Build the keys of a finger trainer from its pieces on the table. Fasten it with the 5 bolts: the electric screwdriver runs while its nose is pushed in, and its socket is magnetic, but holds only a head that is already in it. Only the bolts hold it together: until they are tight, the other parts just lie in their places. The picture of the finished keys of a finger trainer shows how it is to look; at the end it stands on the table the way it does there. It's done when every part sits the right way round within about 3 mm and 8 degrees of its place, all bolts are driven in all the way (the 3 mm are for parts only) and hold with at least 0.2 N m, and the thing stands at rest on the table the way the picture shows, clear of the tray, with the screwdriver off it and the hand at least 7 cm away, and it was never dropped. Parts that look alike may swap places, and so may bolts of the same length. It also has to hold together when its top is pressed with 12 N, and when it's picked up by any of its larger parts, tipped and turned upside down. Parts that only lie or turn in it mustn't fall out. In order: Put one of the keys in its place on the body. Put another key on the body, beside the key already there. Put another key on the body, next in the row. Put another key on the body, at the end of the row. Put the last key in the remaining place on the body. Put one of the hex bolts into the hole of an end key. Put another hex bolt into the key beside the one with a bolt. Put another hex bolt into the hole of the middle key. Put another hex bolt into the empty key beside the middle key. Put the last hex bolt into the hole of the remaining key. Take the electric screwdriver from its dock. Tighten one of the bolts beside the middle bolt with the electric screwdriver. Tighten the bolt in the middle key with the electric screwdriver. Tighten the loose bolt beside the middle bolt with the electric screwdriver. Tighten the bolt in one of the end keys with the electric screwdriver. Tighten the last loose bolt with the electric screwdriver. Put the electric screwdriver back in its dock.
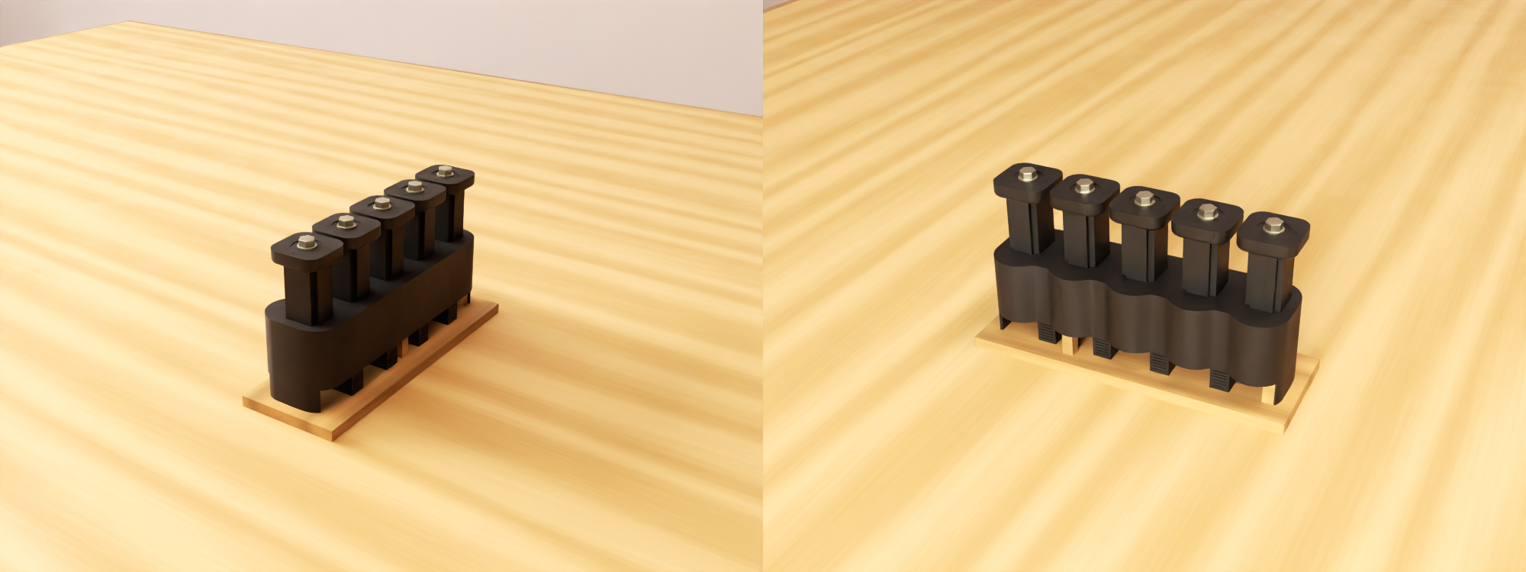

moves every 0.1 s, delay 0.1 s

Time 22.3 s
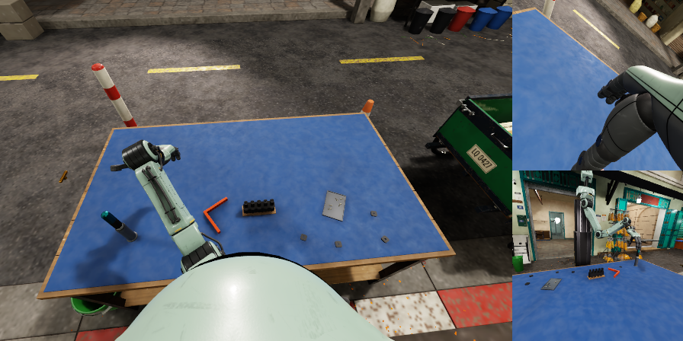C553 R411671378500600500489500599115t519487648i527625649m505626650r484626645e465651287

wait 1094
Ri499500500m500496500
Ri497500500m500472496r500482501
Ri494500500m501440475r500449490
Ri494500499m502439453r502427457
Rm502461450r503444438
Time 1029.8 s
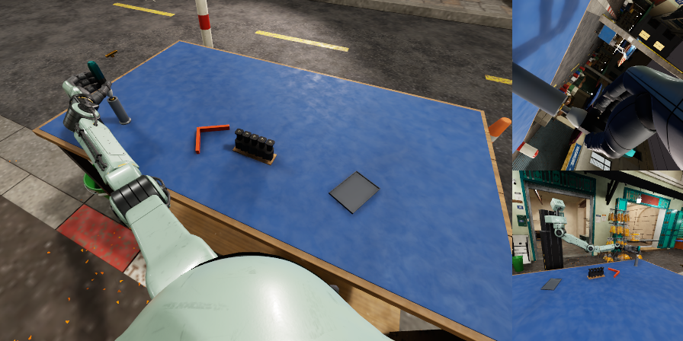C553 R355612432518510598402502518024t517531649i527574650m506574650r484573646e434609310

R500500500
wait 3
Ri499485495
hold
hold
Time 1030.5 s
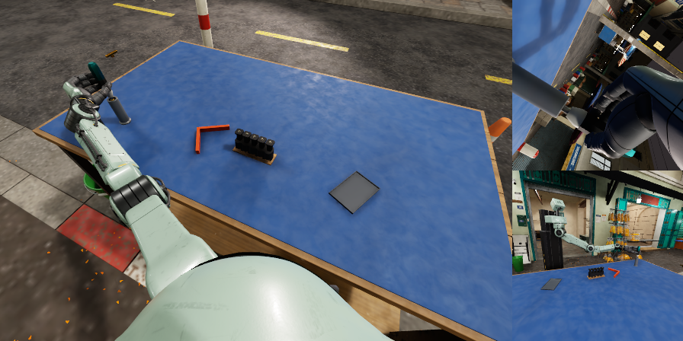C553 R355613432518510598402502518024t517531649i527574650m506574650r484573646e434609310

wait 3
R500500500
R500502500
R500503500
R500504499
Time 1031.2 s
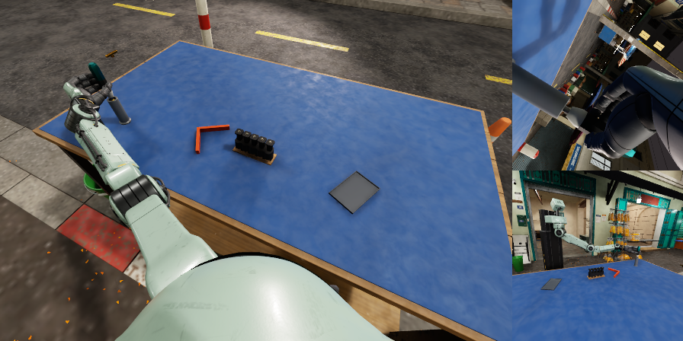C553 R355614433518510598402502518024t517531649i527574650m506574650r484573646e434609310

R500504499
R501505500
R501504500
R501504499
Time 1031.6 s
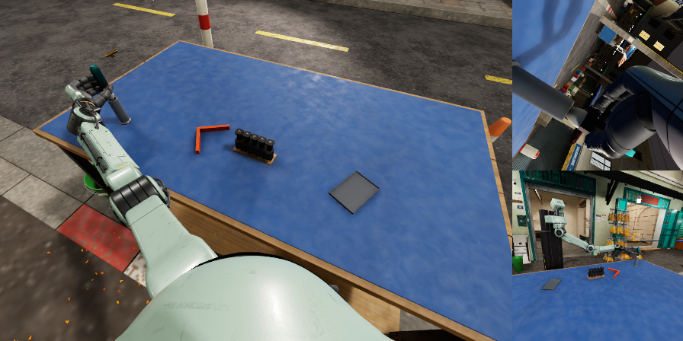C553 R355616432518510598402502518024t517531649i527574650m506574650r484573646e434609310

R500503499
R500502500
R500501500m500492496
R500502500
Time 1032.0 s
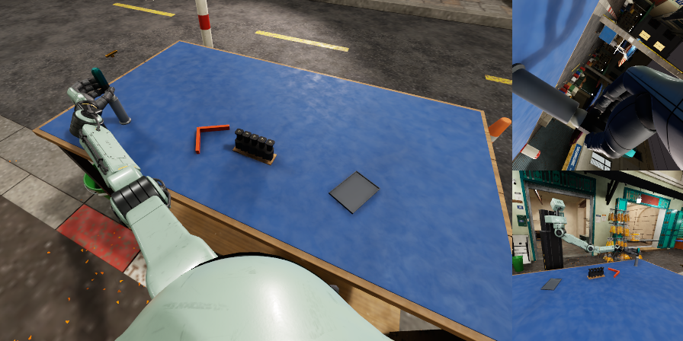C553 R355618432518510598402502518024t517531649i527574650m506574650r484573646e434610309

hold
R501500500m500492497
hold
hold
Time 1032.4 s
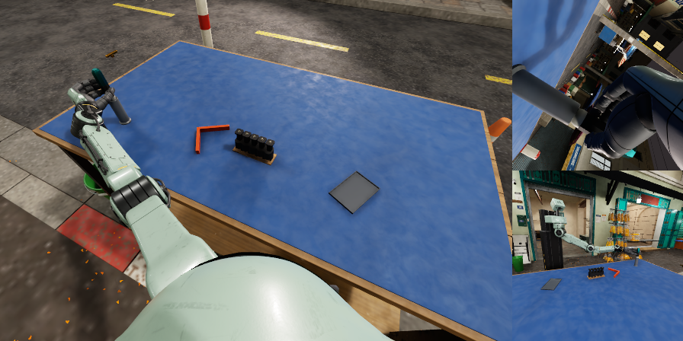C553 R355618433518510598402502518024t517531649i527574650m506574649r484573646e434609310

hold
R500501500t501519495i500490497m500494498r500497499
Rt500505499i500497499m500498499r500499500
Rt500499500i500501500m500501500r500501500
hold
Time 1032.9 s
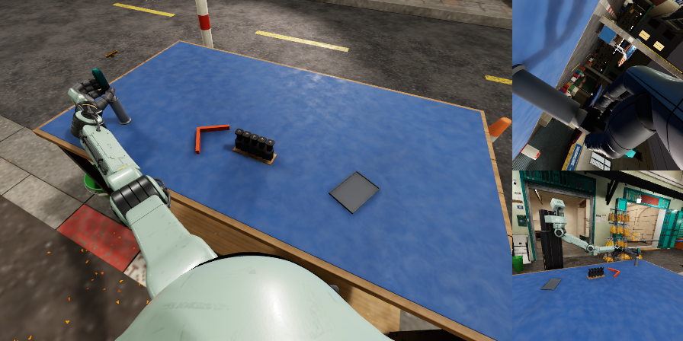C553 R355619433518510598402502518025t517531649i527575650m505574650r484573646e434609310

Ri500501500m500501500r500501500
Rt500499500i500501500m500501500r500501500
Rt500497500i500503500m500504500r500504500
Rt501494500i500509500m500508500r500509499
Rt502493500i500511500m500511500r500513499
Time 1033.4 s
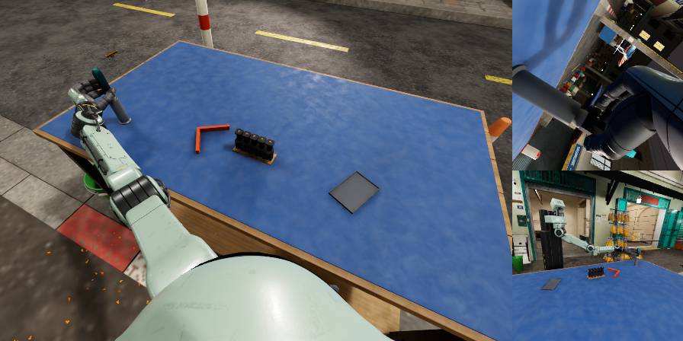C553 R355619433518510598402502518034t517526649i527580650m505580650r484578646e434609310

Rt502493500i500511500m500512500r500514499
Rt502492500i500510500m500511500r500513500
Rt501493500i500509500m500509500r500510500
Rt501496500m500506500
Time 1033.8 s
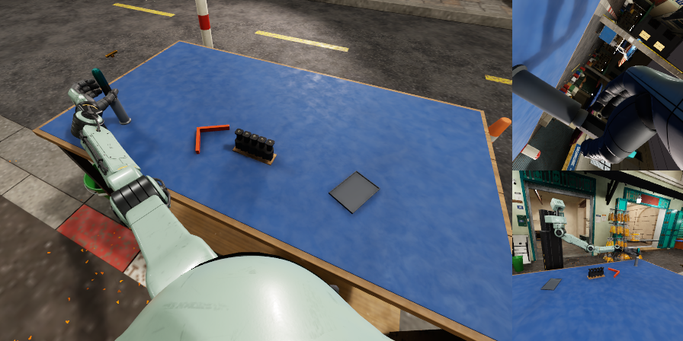C553 R355619433518510598402502518055t519518649i527592650m505593650r484594645e434609310

hold
hold
hold
R500499499
R499499495
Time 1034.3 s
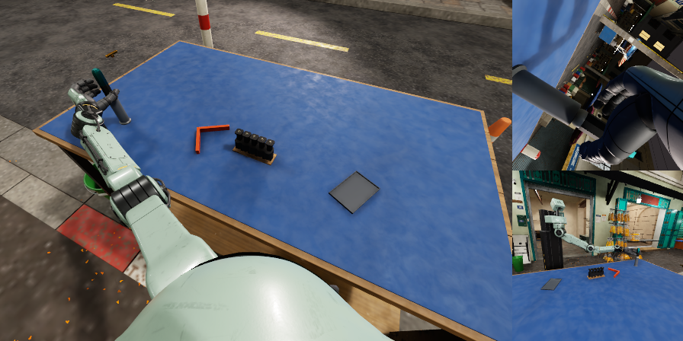C553 R355619433518510598402502518062t519516649i527597650m505597650r484598645e434609310

R498499489
R497498481
R497497476
R496495476
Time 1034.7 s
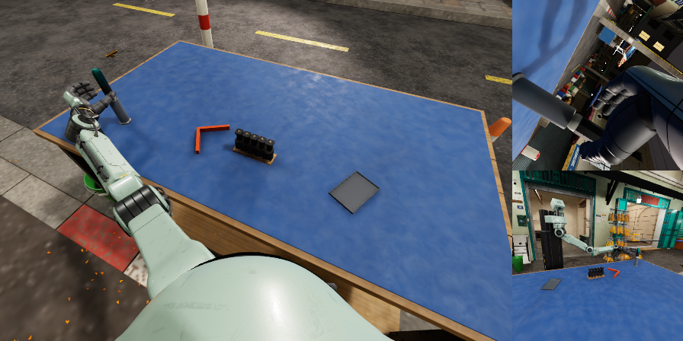C553 R354618426518510598402502518062t519516649i527597650m505597650r484598645e434614306

R496495480
R498497487
R499498492
R499498496
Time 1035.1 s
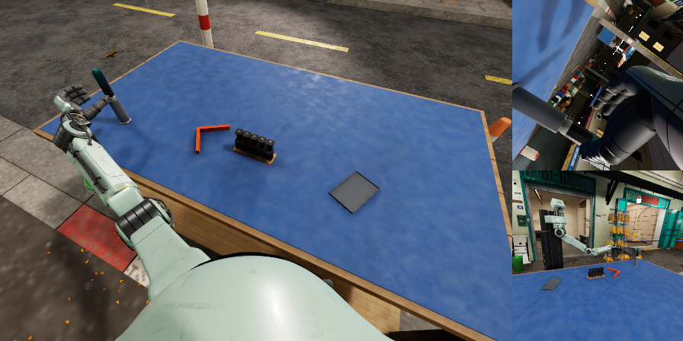C553 R353617419518510598402502518062t519516649i527597650m505597650r484598645e435621301

hold
hold
hold
hold
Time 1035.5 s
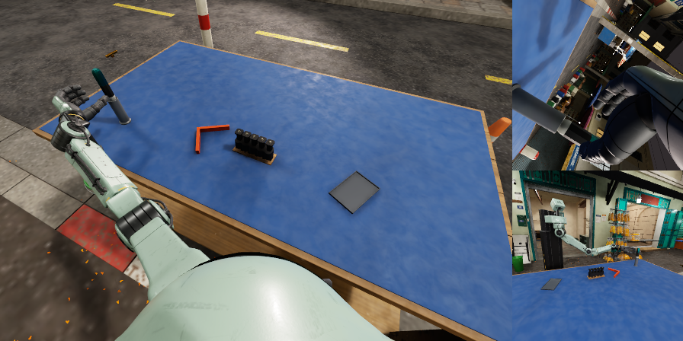C553 R352616418518510598402502518062t519516649i527597650m505597650r484598645e434621300

hold
hold
hold
hold
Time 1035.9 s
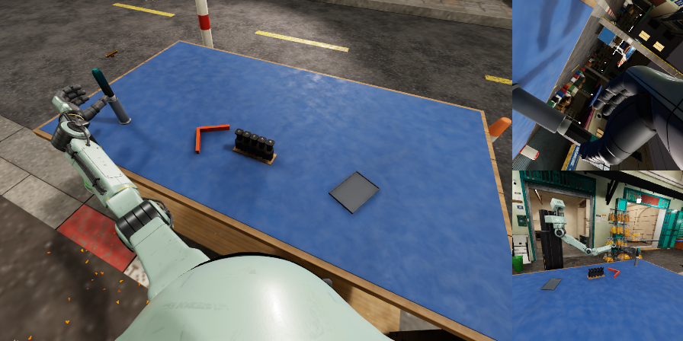C553 R352616418518510598402502518062t519516649i527597650m505597650r484598645e434621300

hold
hold
hold
hold
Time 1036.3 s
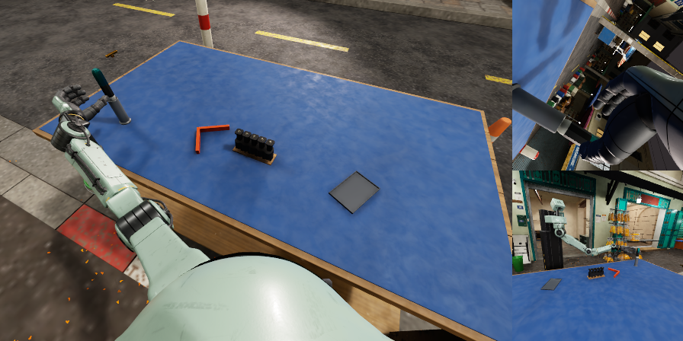C553 R352616418518510598402502518062t519516649i527597650m505597650r484598645e434621300

done
